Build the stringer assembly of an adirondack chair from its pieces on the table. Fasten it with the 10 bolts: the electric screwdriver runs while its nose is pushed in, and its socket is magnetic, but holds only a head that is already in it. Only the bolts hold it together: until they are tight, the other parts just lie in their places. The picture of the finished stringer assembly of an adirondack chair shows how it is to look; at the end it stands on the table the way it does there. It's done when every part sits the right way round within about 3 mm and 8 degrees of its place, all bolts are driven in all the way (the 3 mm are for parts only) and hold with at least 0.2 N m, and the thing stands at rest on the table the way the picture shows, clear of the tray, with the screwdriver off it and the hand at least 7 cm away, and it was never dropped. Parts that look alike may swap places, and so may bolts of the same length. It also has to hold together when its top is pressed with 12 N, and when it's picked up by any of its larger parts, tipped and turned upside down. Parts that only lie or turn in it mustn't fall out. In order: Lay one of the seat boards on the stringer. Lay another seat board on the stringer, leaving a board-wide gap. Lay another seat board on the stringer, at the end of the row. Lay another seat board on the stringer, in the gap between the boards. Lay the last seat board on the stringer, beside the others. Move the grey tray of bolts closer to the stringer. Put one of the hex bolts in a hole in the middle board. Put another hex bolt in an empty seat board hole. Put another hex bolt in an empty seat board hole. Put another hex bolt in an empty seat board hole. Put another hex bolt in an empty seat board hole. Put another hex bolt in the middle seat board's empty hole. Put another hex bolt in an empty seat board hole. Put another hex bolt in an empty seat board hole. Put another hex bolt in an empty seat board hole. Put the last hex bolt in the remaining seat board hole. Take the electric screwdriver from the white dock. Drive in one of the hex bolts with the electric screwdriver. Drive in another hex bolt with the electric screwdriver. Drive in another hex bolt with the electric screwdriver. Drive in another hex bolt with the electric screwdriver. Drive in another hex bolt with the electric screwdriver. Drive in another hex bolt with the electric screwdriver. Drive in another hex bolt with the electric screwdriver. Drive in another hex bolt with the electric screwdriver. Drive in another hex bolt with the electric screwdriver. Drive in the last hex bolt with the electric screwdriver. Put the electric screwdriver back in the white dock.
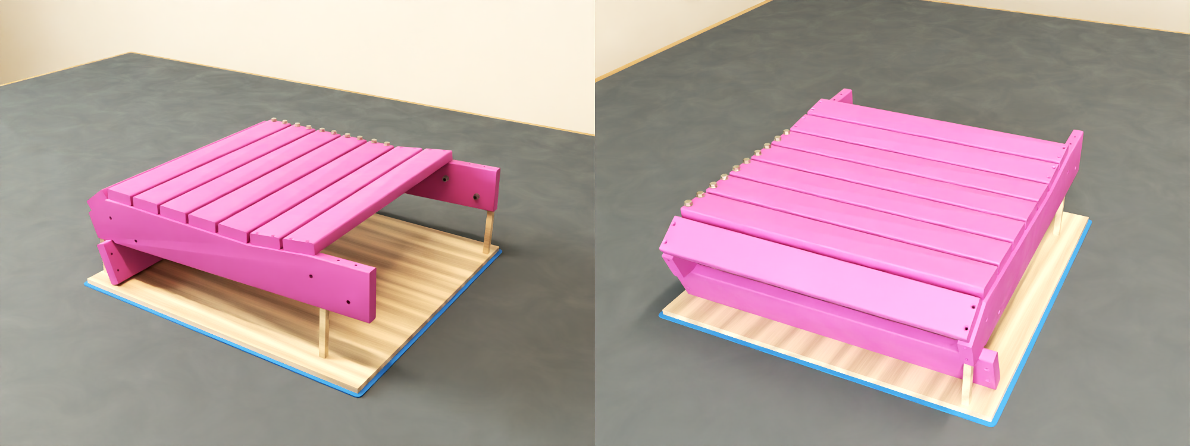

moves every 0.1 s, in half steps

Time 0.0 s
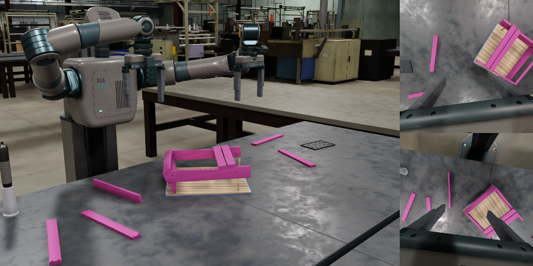C514 R451568623500600500574500567128e376515585 L551575686500600500426500433128e546543763

R497498501 L497498501
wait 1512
R495502497500500500460
R489512490500500500460
R484524478500500500460
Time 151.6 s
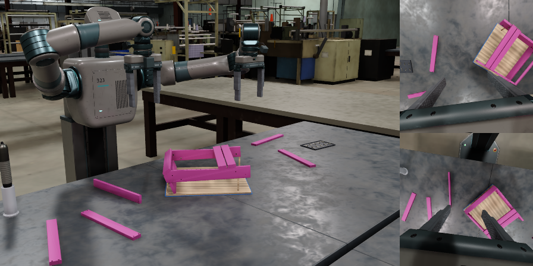C514 R451569622500600500574500567086e376515585 L551575686500600500426500433128e546543763

R478540464500498500460
R472554450500496500460
R465570435500494500472
R458586427500492500500
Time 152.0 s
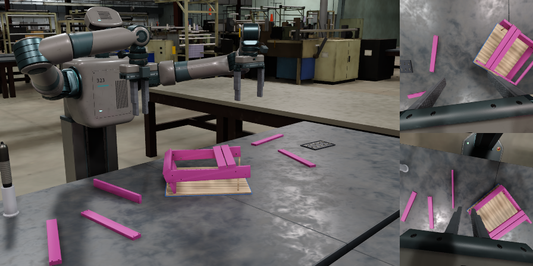C514 R447577614500600500573500568028e371521582 L551575686500600500426500433128e546543763

R459596421498490499500e439570469
R463606423498490499500
R468616430498490499500
R472624441500490500500
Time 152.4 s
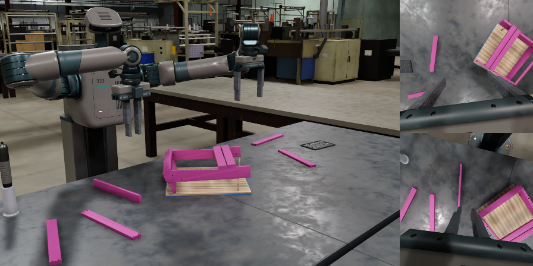C514 R442594603500600500569500572028e362532577 L551575686500600500426500433128e546544762

R475630452500490500500e464576482
R477632461500492500500
R480634469498494499500
R482630478498494499500
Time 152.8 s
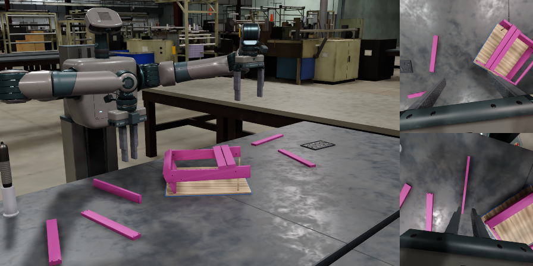C514 R439614596500600500566500575028e357544574 L551575686500600500426500433128e546544762

R486622484
R488606487e494556495
R493588492 L497498501
R496570494
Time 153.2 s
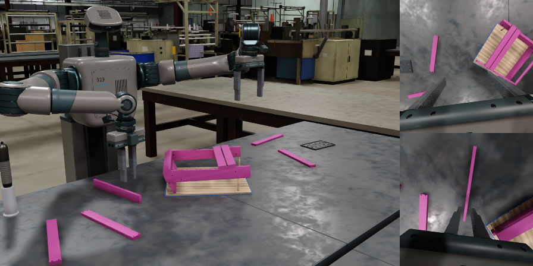C514 R437631594500600500565500576028e355553573 L551574686500600500426500433128e546543763

R498554499
R500538500
R500520500
hold
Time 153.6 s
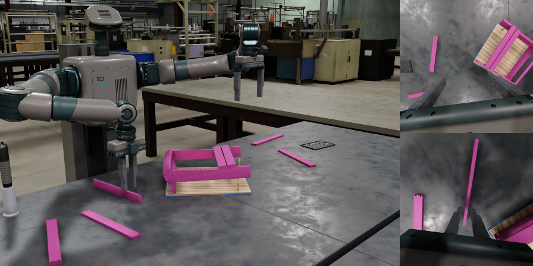C514 R438637594500600500565500576028e356557573 L551575686500600500426500433128e546543763

hold
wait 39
R499502502
R498514504
R498524504500500500494
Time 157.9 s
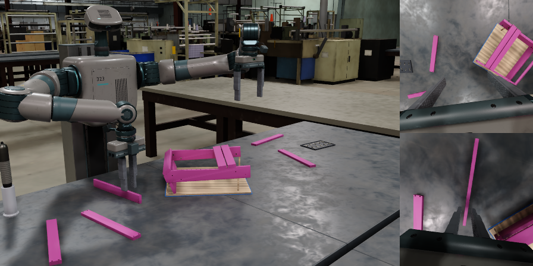C514 R438637594500600500565500576028e356557573 L551575686500600500426500433128e546543763

R499532502
R500530500
R500526500
R499520502
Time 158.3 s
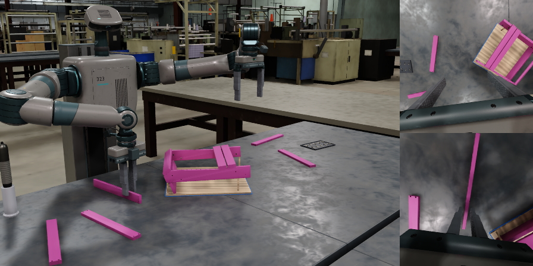C514 R438642594500600500565500576022e356560574 L551575686500600500426500433128e546543763

hold
hold
hold
R497498501500500500477
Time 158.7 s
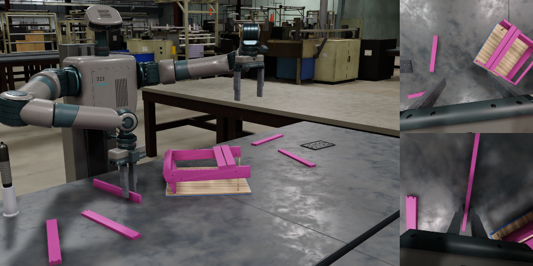C514 R438644594500600500565500576022e357561574 L551575686500600500426500433128e546543763

hold
hold
hold
hold
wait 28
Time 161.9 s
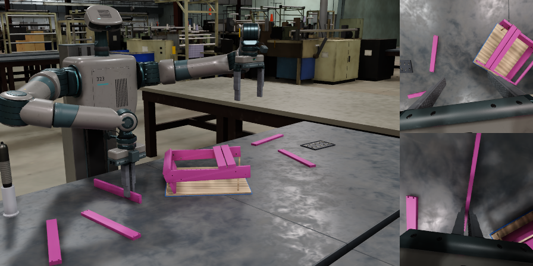C514 R438644594500600500565500576009e356561574 L551575686500600500426500433128e546543763

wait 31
L497498501500500500460
R497490501 L496498500500500500460
R497478501 L493496496500500500460e500492496
R499456502503504499500 L489496495500500500460
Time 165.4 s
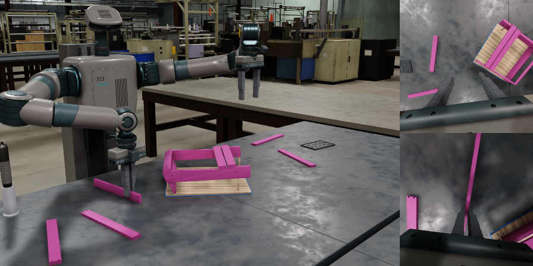C514 R438643594500600500565500576009e356560574 L551575686500600500426500433076e546543763

R502436505505510498500 L486494493e497480496
R503420508512520499500 L480496490
R504414511516530499500 L478494486e496478491
R503418513520538501500 L471492481498498499500e495474488
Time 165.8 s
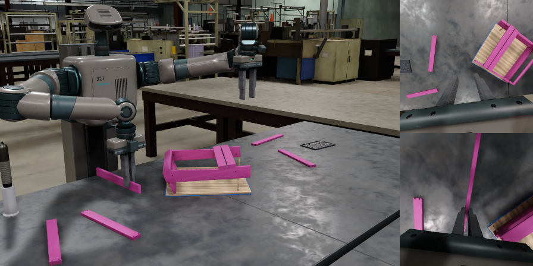C514 R438633595501600504571497570009e355556573 L548574684500600500426500433048e545540762

R505428516522542500500 L466490478e493464487
R506440519525544504500 L461492476498496499500e494460486
R506446519525546504500 L456492476e492458485
R506454519526546506500 L455492473497494501500e490456484
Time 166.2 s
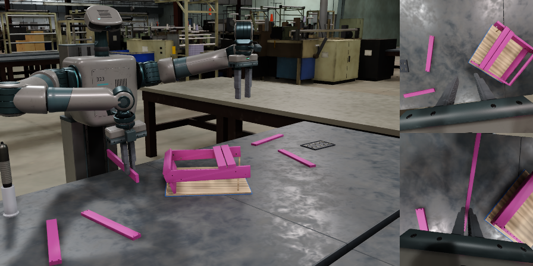C514 R439623597502599516585490551009e354553573 L543573680500600499427500432048e544534761

R505458521526546506500 L453492469497494501500
R505460521526546506500 L449492468497492501500
R505460521525546508500e498492499 L446492466497492501500e494480468
R507462522526544511500 L446492466497490501500
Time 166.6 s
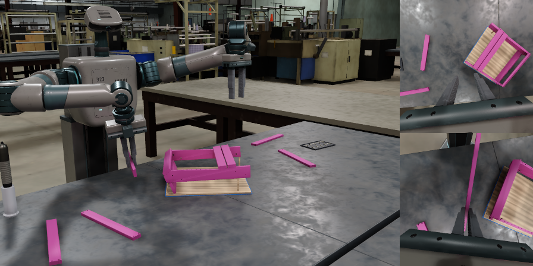C514 R440617600504596528595488527009e353552573 L536572675500600498429499429048e543529758

R507464522526544511500 L444492465495488502500
R509468522527542514500 L446492466495488502500
R510470521527542514500 L447492467495488502500
R510472521528542516500 L447492467495488502500
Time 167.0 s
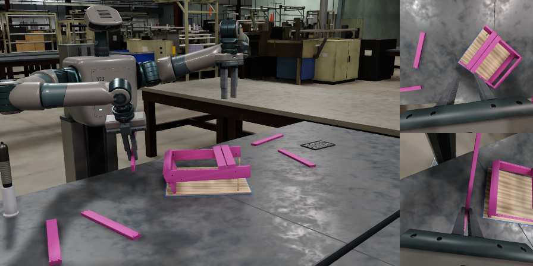C514 R442612603505591540600493503009e353551573 L528571670500600496434497425048e542527753

R510472521527542518500 L447494467495486502500
R509472522527542518500 L446496468495486502500
R509474522526540520500 L445496468495484502500
R509476522528540521500 L443496467495484502500
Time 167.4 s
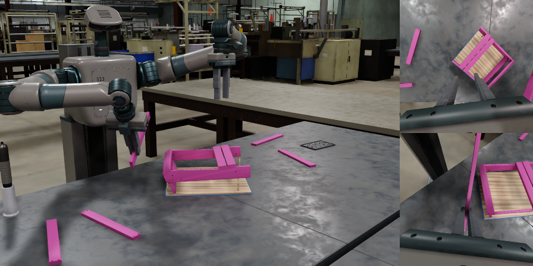C514 R443608606507586551598504481009e353552573 L520571664499600494440495420048e541525748

R511476523527538522500e511500501 L444496465495484502500e490486461
R510478525529538523500 L447496464494484504500
R510478525529536523500 L447498462494484504500
R509478527528536525500 L448498465494484504500
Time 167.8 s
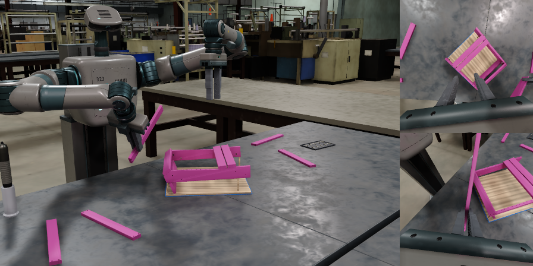C514 R445605610508578562591519463009e354552573 L512571659499600491447492416048e540523743

R510478525528534525500 L449498468494482504500
R511478526528534528500 L450498470494482504500
R511476526528534528500 L451498468494482504500
R513476527529532531500 L451498468494482504500
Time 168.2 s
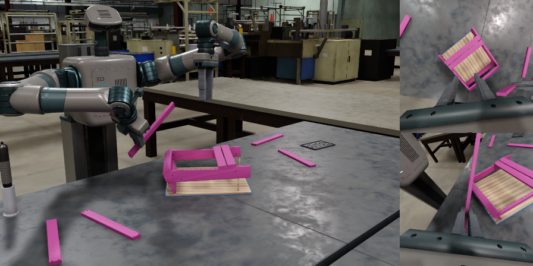C514 R447602613510570571579538452009e355553573 L505571653498599488455488411048e539522738

R511478528529532531500 L452500467494482504500
R511480528528530532500e515504501 L450502466494482504500e486488466
R511480528528528532500 L449502468494482504500
R513476527528526532500 L449504468494482504500e489498461
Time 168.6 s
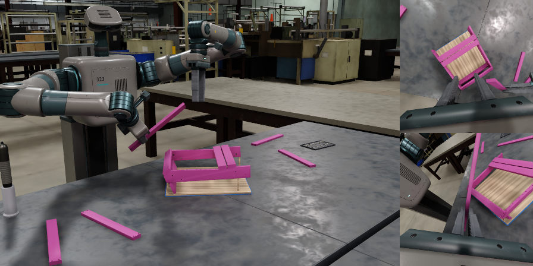C514 R448599617511560579562558447009e356554573 L497571648498599485464485408048e536520733

R512476529530526533500 L451506468493482505500
R512476529529526535500 L456510467493482505500
R511478530531524536500 L462514469493482505500
R513478531530522538500 L465516471494484504500
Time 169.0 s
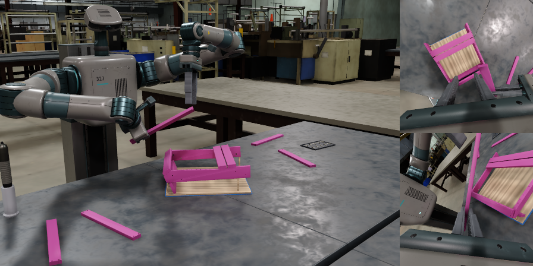C514 R450595621512549586543576451009e358554574 L491572643498598481474481405048e535520727

R514480534530522538500 L466516474496486504500
R518478536530520538500 L467518477496488503500
R519476541528518537500 L471518478496488503500
R521476542527516536500 L473520482496490503500
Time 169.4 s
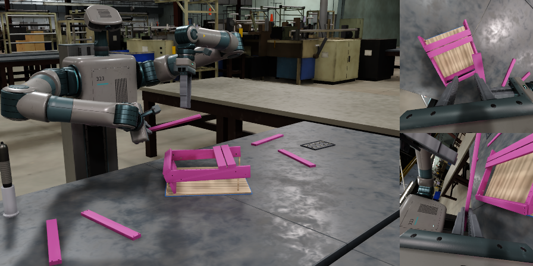C514 R453593626513538592521590460009e360556574 L486575638497598479481479404048e534521723

R522476545526514533500 L477522484496492503500
R524478546523512530500 L482522486496494503500
R525478544519508525500e528500503 L488520489
R522478540513506518500 L493518492
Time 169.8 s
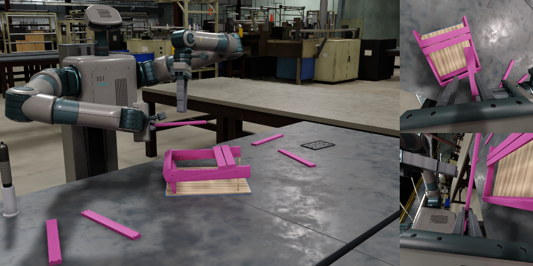C514 R456589633513528595502596471009e363557574 L483579636497597477485477404048e533523720

R519478534508504511500 L497514496
R510482525 L499510497500498500500
R505488516503502504500 L498508499
hold
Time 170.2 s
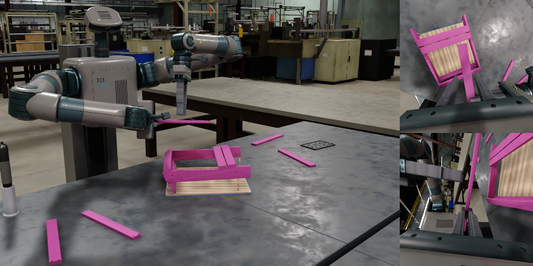C514 R459587637514525596497597475009e365556574 L482581635497597477486477404048e533525719

hold
R499498502
hold
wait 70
L500504500
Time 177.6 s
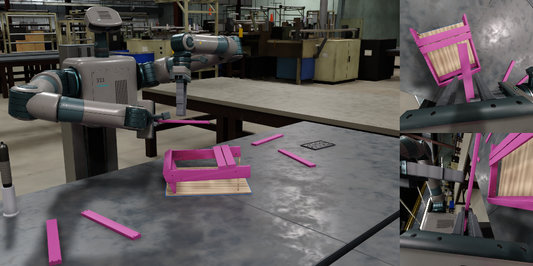C514 R459587637514525596496597475009e365556574 L482582635497597477486477404048e533525719

L502510496498500499494
L501518494
L501522494
L498522495
